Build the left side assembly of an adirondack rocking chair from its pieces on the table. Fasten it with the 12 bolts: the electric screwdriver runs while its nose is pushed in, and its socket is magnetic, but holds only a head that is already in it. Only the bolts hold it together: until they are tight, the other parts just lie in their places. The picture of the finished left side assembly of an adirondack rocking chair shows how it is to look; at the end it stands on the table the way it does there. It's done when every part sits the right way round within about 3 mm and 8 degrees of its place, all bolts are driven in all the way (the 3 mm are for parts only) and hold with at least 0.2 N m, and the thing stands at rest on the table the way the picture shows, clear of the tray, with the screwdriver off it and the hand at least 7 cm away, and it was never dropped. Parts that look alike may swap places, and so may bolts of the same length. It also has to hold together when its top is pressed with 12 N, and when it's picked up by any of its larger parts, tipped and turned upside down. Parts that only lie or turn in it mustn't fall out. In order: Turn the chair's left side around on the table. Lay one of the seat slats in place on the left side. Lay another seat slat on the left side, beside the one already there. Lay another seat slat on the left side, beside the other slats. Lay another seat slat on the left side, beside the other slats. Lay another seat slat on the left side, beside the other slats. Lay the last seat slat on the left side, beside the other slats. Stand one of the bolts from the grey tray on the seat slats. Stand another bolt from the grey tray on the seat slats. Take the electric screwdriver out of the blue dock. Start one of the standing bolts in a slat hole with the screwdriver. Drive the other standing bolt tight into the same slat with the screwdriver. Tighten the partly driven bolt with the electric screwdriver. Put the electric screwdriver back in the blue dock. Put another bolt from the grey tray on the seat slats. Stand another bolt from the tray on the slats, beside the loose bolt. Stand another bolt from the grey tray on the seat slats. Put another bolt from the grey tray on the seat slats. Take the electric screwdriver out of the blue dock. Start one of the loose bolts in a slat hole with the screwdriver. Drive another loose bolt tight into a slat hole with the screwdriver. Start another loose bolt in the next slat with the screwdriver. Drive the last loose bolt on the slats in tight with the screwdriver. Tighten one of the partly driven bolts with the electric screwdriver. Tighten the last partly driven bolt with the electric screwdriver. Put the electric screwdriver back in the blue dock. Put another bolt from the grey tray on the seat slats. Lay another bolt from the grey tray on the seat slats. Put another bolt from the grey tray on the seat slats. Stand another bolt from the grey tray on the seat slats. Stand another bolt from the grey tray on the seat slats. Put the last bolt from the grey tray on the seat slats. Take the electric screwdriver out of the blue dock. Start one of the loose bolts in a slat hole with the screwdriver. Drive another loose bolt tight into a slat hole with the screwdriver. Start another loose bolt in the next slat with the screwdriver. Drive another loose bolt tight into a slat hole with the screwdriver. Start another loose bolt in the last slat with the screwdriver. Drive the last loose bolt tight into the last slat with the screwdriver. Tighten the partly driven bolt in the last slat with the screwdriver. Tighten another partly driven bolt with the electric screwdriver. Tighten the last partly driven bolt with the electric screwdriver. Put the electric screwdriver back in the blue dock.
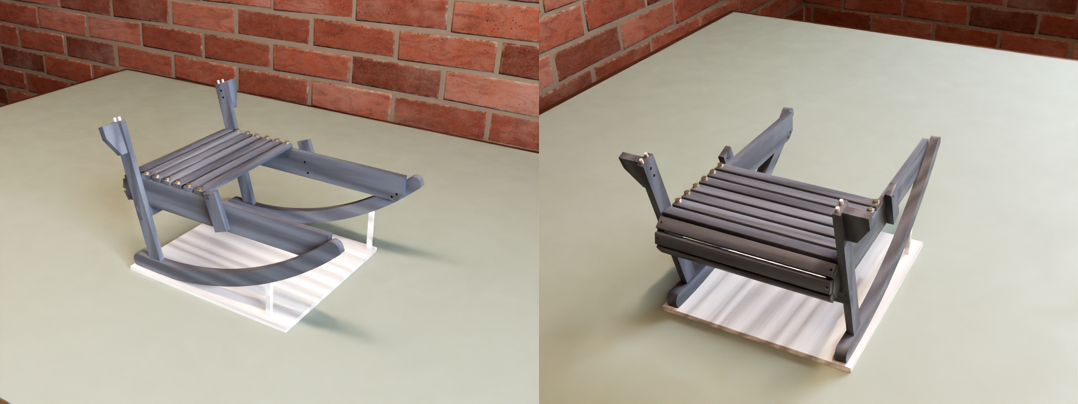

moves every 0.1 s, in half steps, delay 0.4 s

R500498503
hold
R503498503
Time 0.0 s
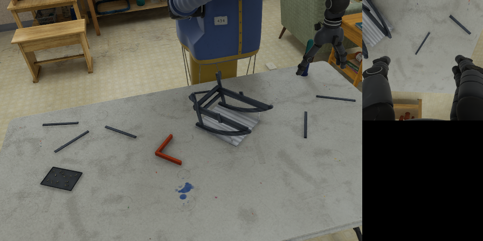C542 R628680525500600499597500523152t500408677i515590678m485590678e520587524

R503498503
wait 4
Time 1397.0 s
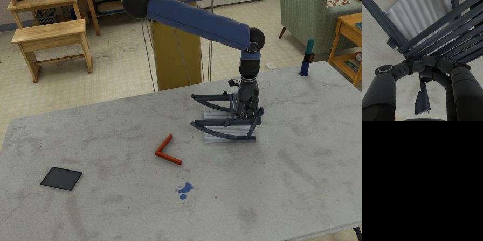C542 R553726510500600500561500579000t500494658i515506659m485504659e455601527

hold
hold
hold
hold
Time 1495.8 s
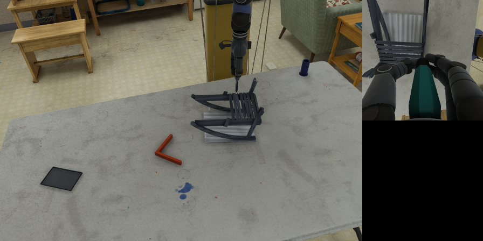C542 R548698549499600501502499600018t500477676i515515677m485519677e459565584

hold
hold
hold
hold
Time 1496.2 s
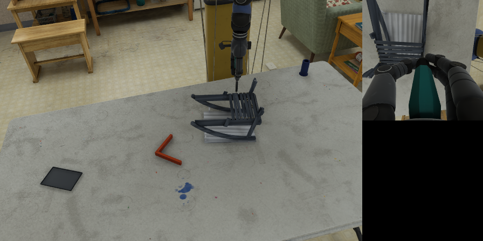C542 R548699549499600501502499600018t500477676i515515677m485519677e459565584

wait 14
R501496501
hold
R503498503
hold
R503496503
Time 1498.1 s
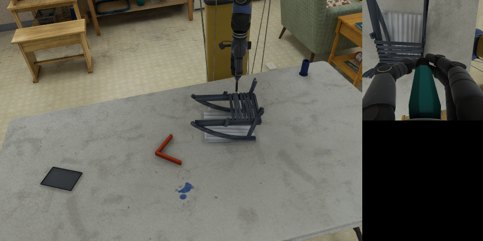C542 R548699549499600501502499600018t500477676i515515677m485519677e459565584

R504496501
R506496503
R506494503
R504494504
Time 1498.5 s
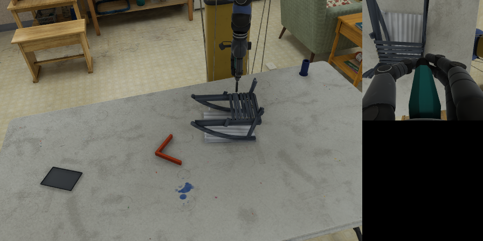C542 R548699549499600501502499600018t500477676i515515677m485519677e459565583

R504494504
R503496503t500521492
R503498503
R503500503
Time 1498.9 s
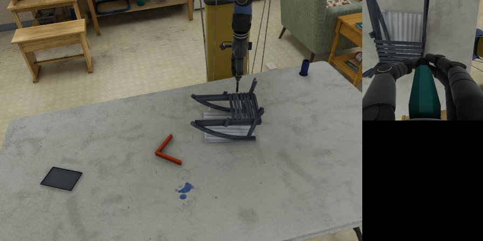C542 R549699549499600501502499600018t500477676i515515677m485519677e460565583

R503500503
R502498504
hold
R502496504
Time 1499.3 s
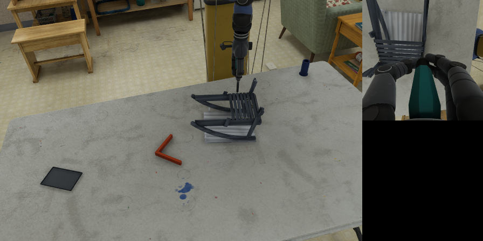C542 R549699549499600501502499600018t500477676i515515677m485519677e460566583

R502498504
hold
R500496503
R500496500
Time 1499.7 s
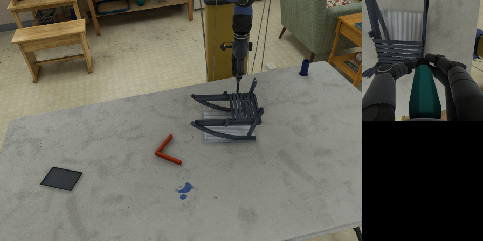C542 R549700549499600501502499600018t500477676i515515677m485519677e460566583

hold
R501498501
R503498503
hold
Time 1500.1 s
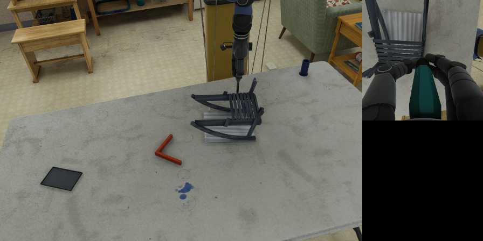C542 R549700549499600501502499600018t500477676i515515677m485519677e460566583

R504498504
R503498506
hold
hold
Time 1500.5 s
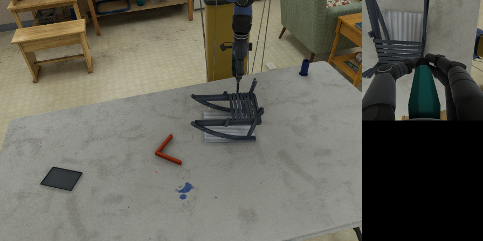C542 R549700549499600501502499600018t500477676i515515677m485519677e460566583

R500498503
hold
hold
hold
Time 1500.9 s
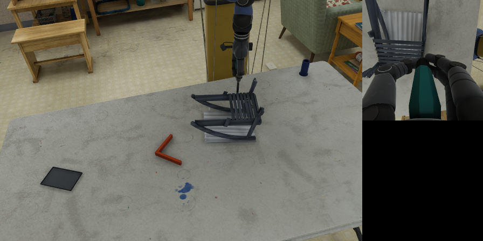C542 R549700549499600501502499600018t500477676i515515677m485519677e460566583

hold
hold
Rm500482492
hold
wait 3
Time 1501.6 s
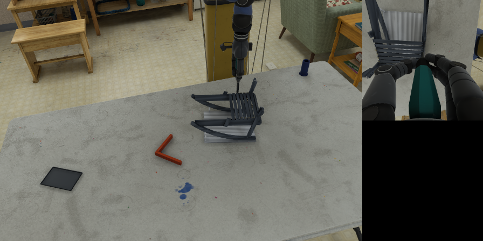C542 R549700549499600501502499600018t500477676i515515677m485519677e460566583

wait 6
Rt500521491
hold
hold
hold
hold
hold
R500500503
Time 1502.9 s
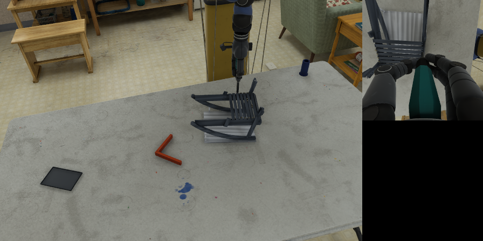C542 R549700549499600501502499600018t500477676i515515677m485519677e460566583

R500502503
R502504504
hold
hold
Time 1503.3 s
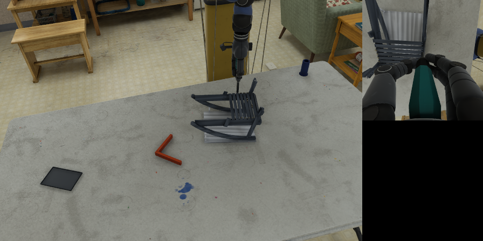C542 R549700549499600501502499600018t500477676i515515677m485519677e460566583

hold
R501502501
hold
hold
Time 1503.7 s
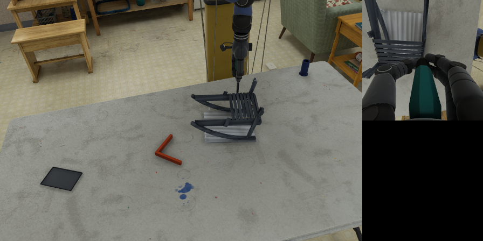C542 R549701549499600501502499600018t500477676i515515677m485519677e460567583

R502502504
hold
hold
R503502503
